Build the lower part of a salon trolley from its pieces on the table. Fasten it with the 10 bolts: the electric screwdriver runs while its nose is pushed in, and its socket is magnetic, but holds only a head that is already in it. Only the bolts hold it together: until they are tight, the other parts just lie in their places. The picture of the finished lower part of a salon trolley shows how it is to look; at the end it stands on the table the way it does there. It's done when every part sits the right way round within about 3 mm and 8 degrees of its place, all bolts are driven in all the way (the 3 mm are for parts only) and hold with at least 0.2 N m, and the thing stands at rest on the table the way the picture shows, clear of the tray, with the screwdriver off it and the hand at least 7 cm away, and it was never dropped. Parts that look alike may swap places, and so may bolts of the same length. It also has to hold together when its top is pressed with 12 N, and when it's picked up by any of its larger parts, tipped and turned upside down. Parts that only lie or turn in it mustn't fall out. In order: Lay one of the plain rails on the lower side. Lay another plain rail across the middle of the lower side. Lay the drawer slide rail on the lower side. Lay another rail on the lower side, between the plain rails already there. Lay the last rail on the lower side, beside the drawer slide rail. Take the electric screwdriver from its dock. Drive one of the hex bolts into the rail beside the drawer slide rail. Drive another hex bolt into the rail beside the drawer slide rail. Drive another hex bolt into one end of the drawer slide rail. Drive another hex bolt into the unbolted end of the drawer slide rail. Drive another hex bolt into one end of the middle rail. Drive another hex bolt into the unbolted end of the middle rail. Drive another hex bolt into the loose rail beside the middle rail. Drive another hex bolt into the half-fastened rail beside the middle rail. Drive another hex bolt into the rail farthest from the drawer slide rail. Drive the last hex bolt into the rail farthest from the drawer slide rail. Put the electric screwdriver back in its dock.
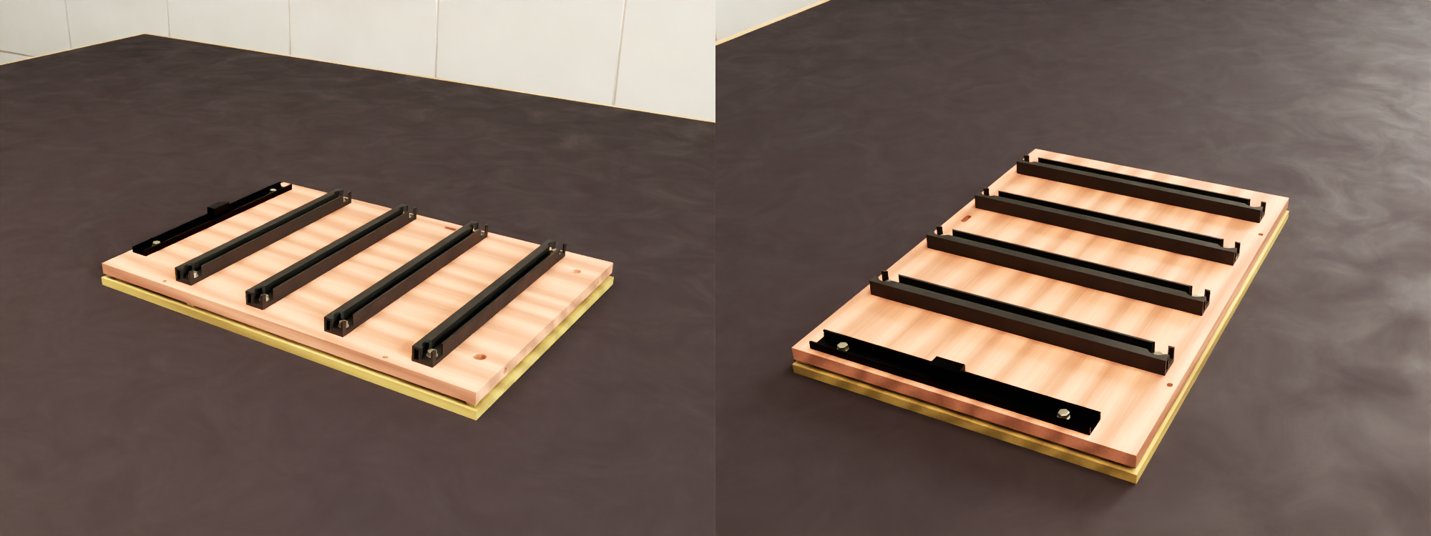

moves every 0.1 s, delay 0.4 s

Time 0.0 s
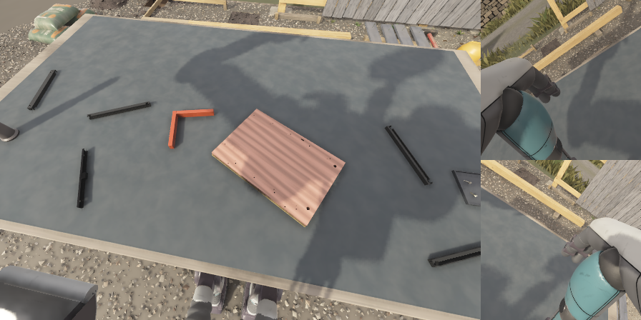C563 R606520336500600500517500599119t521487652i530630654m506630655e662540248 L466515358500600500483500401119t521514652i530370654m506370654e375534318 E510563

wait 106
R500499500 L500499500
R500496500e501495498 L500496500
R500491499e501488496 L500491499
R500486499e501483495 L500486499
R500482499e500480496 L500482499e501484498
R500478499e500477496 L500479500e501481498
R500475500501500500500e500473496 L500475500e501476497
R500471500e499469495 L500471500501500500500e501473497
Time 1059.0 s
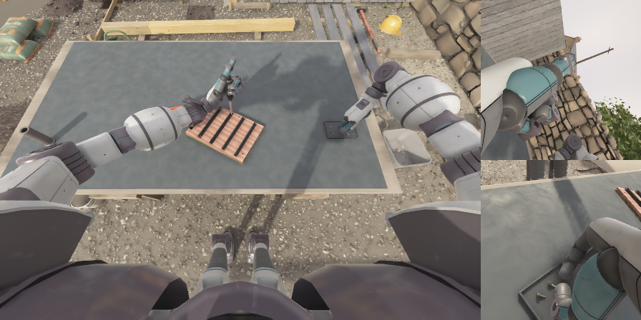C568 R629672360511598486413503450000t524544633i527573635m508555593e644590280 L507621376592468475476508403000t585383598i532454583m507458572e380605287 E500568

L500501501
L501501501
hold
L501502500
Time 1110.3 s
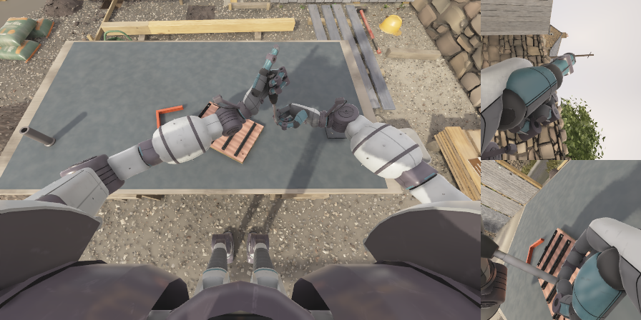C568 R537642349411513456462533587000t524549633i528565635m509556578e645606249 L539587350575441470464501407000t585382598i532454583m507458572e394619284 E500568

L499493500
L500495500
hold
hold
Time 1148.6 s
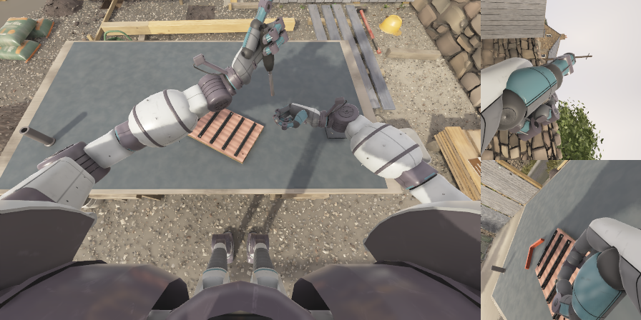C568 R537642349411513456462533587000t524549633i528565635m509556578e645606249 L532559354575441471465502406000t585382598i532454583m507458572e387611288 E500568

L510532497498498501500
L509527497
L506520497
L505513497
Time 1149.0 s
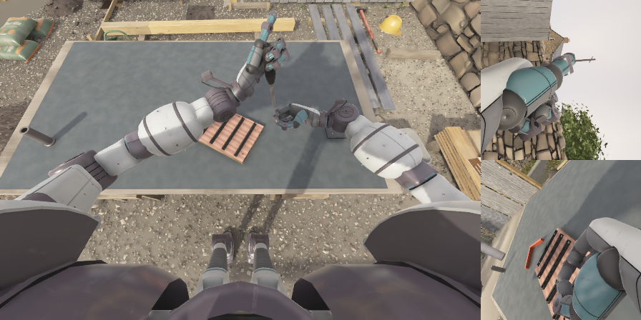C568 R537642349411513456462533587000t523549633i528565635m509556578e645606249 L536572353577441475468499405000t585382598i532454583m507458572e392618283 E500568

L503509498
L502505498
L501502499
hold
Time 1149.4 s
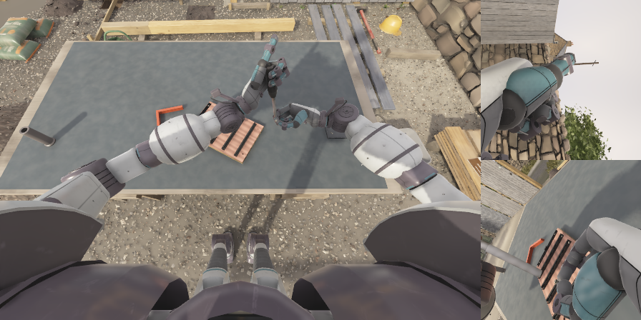C568 R537642349411513456462533587000t523549633i528565635m509556578e645606249 L539582352577441476469498405000t585382598i532454583m507458572e394621281 E500568

hold
hold
hold
hold
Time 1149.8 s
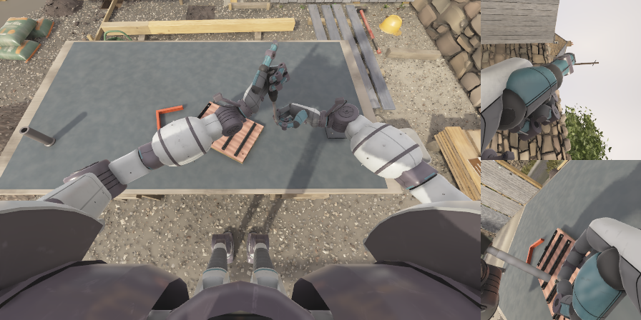C568 R537642349411513456462533587000t523549633i528565635m509556578e645606249 L540585352577441477469498405000t585382598i532454583m507458572e395622281 E500568

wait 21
Rt502503498
hold
hold
hold
hold
hold
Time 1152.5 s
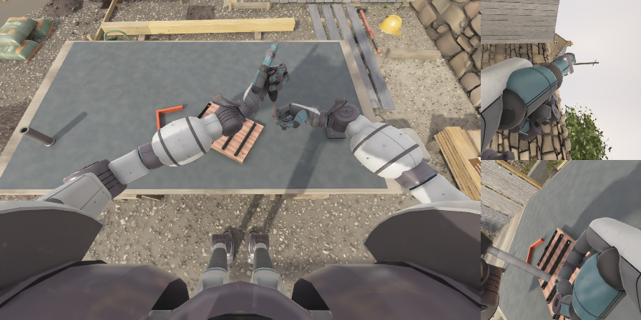C568 R537642349411513456462533587000t524549633i528565635m509556578e645606249 L540585352577441476469498405000t585382598i532454583m507458572e395622281 E500568

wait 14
Rt500503498 L501501499
L501504498500501500500
L501504498
L500502500501501500500
L500501500
L500501500
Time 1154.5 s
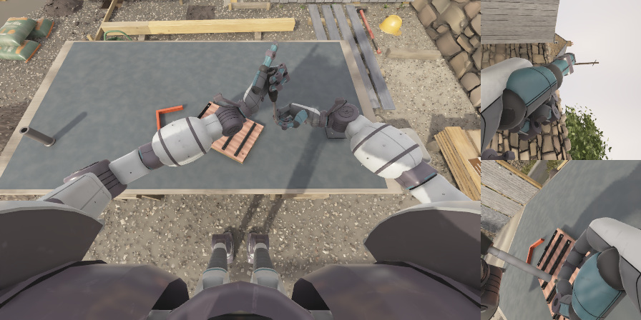C568 R537642349411513456462533587000t524549633i528565635m509556578e645606249 L540585351577441476469498405000t585382598i532454583m507458572e395622281 E500568

hold
L501501499
hold
L500501500
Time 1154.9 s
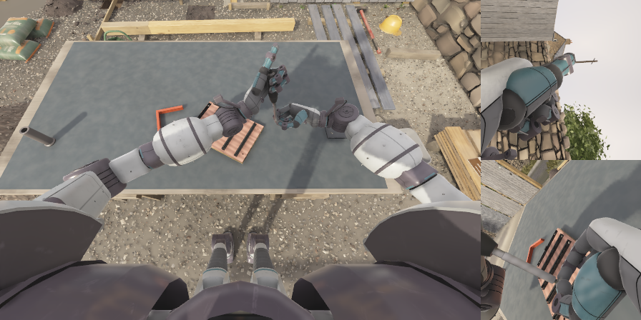C568 R537642349411513456462533587000t524549633i528565635m509556578e645606249 L540586351577441475468498405000t585382598i532454583m507458572e395621282 E500568

L500501500
Rt501504498
hold
Rt501503499m500499502
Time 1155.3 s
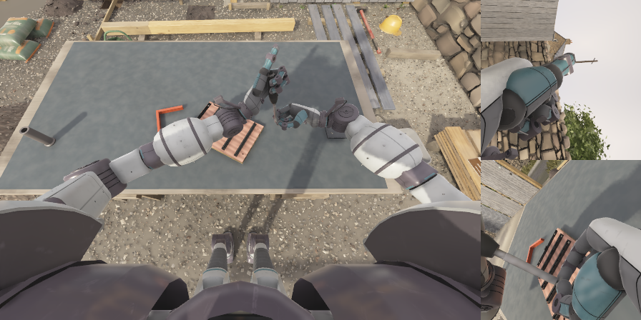C568 R537642349411513456462533587000t524549633i528565635m509556578e645606249 L540587351577441475468498405000t585382598i532454583m507458572e395621282 E500568

hold
Rm500499503 L500499500
L500497500
L499496501
L499494501e501501497
L499492501
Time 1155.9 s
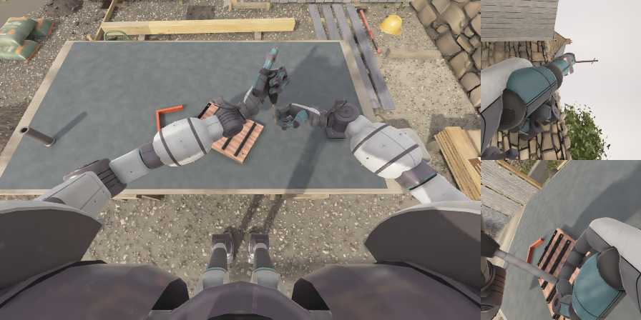C568 R537642349411513456462533587000t524549633i528565635m509555580e645606249 L540587351577441475468498405000t585382598i532454583m507458572e395621282 E500568

L499492501
Ri500498499 L498495501
Rt500503498m500500499 L499496501
Rm500501498
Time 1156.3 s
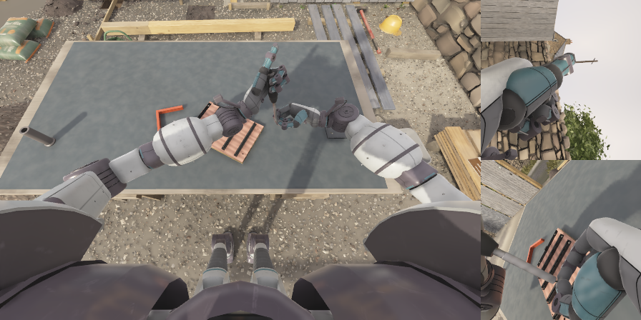C568 R537642349411513456462533587000t524550633i528564634m509555582e645606249 L540586352576441475468498405000t585382598i532455582m507458572e396622281 E500568

hold
hold
Rm500500499
hold
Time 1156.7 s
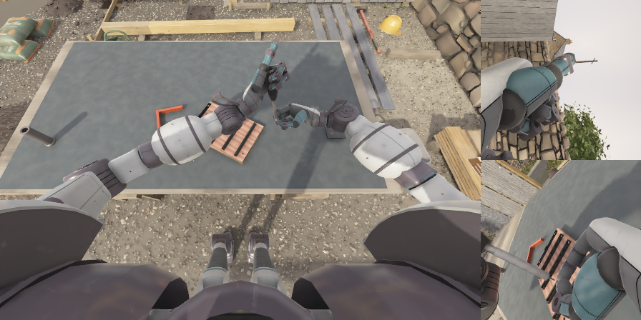C568 R537642349411513456462533587000t524550633i528564634m509555581e645606249 L539584352577441475468498405000t585382598i532455582m507458572e395621282 E500568

hold
hold
hold
hold
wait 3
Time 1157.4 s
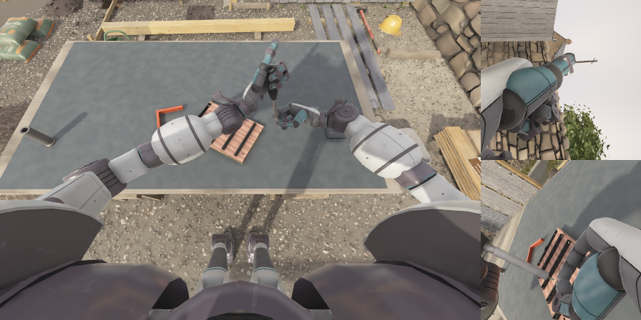C568 R537642349411513456462533587000t524550633i528564634m509556579e645606249 L539584352577441475468498405000t585382598i532455582m507458572e395621282 E500568

hold
hold
hold
hold
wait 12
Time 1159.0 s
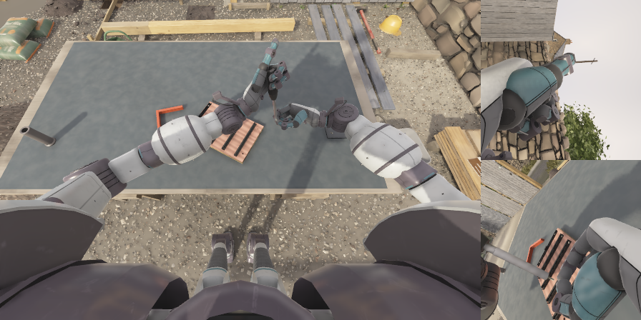C568 R537642349411513456462533587000t524550633i528564634m509556579e645606249 L539584352577441475468498405000t585382598i532455582m507458572e395621282 E500568

hold
hold
hold
hold
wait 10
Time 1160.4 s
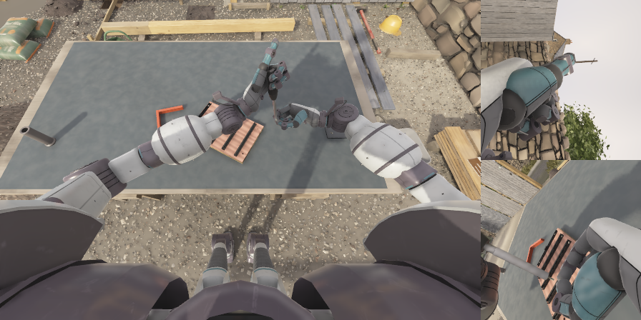C568 R537642349411513456462533587000t524550633i528564634m509556579e645606249 L539584352577441475468498405000t585382598i532455582m507458572e395621282 E500568

hold
hold
hold
hold
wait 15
